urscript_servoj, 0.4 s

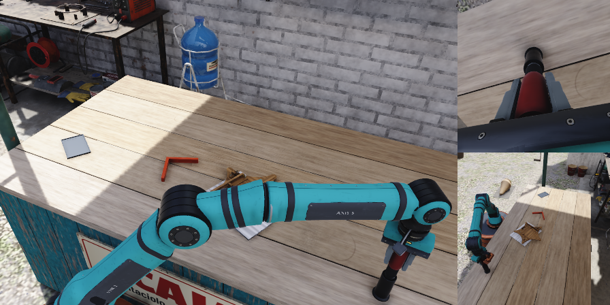R joints 64 35 55 0 90 -59, 475 -837 912, -1 1 -100, 7 100 0, 34. Base. Camera -267 -667 1732, 73 32 -61, 41 -91 2
servoj([1.1108, 0.6156, 0.9589, -0.0073, 1.5637, -1.0382])
rq_move(175)
set_base([0.000, 0.000, 0.0000])

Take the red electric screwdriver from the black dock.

servoj([1.1122, 0.6261, 0.8665, -0.0004, 1.6436, -1.0395])
rq_move(199)
set_base([0.000, 0.000, -0.0001])
